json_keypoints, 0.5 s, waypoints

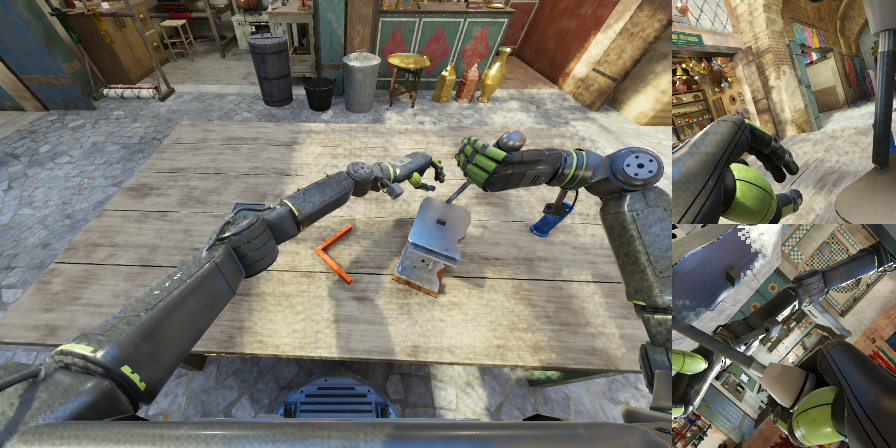R 497 -247 291, 82 58 -1, -57 81 -16, 0, tips 15 42 123, 21 49 124, 5 42 122, -12 47 122, -27 54 109. L 588 -262 145, 6 -75 -66, -51 55 -66, 13, tips 15 -33 125, 24 -60 126, 6 -61 125, -10 -41 66, -21 -39 59. Base. Head 0 50. Camera 99 -3 558, 64 0 -77, 0 -100 0
{"right": {"points": [399.5, -316.4, 291.7, 503.1, -255.0, 292.3, 491.6, -238.9, 289.2], "thumb": [15.2, 42.0, 123.2], "index": [20.9, 48.8, 123.9], "middle": [5.1, 42.0, 121.7], "ring": [-12.4, 46.7, 121.8], "little": [-26.9, 54.1, 108.8]}, "left": {"points": [580.8, -172.8, 224.3, 579.3, -253.6, 134.1, 595.9, -271.4, 155.7], "thumb": [15.2, -33.1, 124.6], "index": [23.9, -60.4, 125.6], "middle": [6.4, -60.9, 125.0], "ring": [-9.8, -40.5, 65.9], "little": [-21.0, -39.3, 59.4]}, "base": [0.0, 0.0, 0.000], "head": [0.001, 0.872]}

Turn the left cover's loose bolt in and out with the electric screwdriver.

{"right": {"points": [408.1, -314.6, 295.3, 511.1, -252.6, 289.0, 499.4, -236.6, 286.4], "thumb": [18.8, 66.0, 112.3], "index": [18.6, 25.7, 110.5], "middle": [5.1, 39.9, 120.8], "ring": [-12.4, 46.6, 121.8], "little": [-26.7, 54.2, 108.8]}, "left": {"points": [581.7, -172.7, 223.9, 580.2, -253.5, 133.7, 596.8, -271.3, 155.2], "thumb": [15.1, -33.1, 124.8], "index": [23.9, -60.6, 125.6], "middle": [6.7, -60.4, 125.8], "ring": [-9.8, -40.6, 65.6], "little": [-20.8, -39.5, 58.7]}}
